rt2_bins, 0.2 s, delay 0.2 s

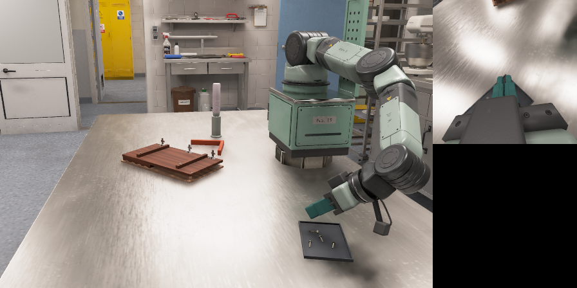R 164 471 48, 47 -60 -65, -79 -61 0, 6. Camera 513 1210 443, -16 -94 -29, -99 16 0

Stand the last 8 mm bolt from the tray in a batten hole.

0 141 100 135 142 140 130 245
